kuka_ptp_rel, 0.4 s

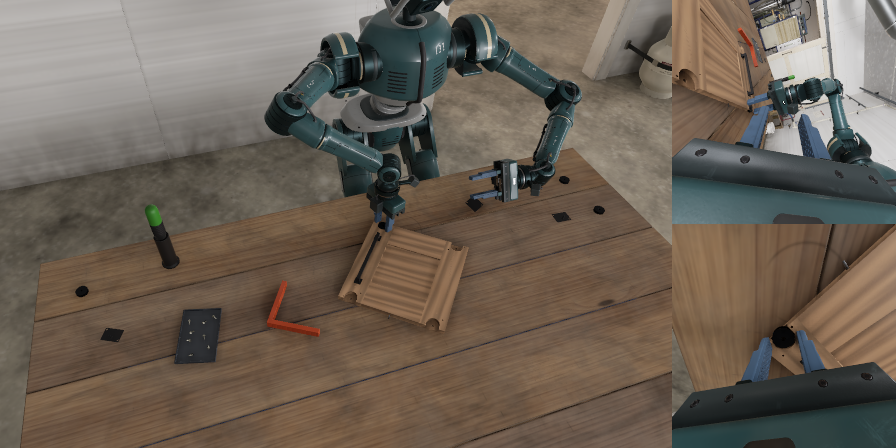R joints 102 42 -126 114 -94 61 -40, 395 -187 787, 0 0 -100, 94 34 0, 36. L joints 56 50 -79 94 -10 47 -49, 449 53 911, -1 -100 1, -50 1 87, 42. Torso joints 328. Base. Camera 1299 -617 1847, -65 21 -73, 30 95 0

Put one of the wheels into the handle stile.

R: PTP_REL {A1 0.53, A2 0.27, A3 0.21, A4 0.58, A5 0.27, A6 0.45, A7 0.15}
R: GRIP(45.1)
L: PTP_REL {A1 -0.02, A2 0.08, A3 0.02, A4 0.14, A5 0.00, A6 -0.05, A7 -0.03}
